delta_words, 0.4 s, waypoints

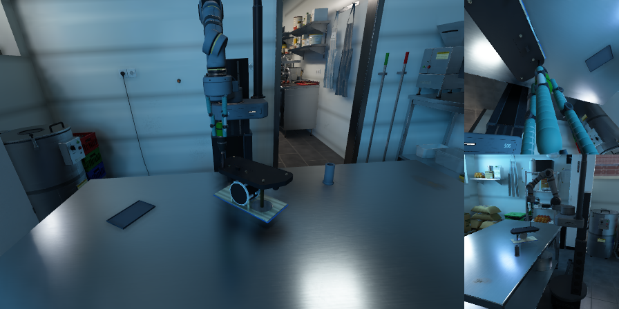R -53 231 812, 0 100 0, -42 0 -91, 35. Base. Camera 512, -2 37 93, 100 5 0

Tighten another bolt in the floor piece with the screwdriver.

R down 4 tipaway 1 close 35
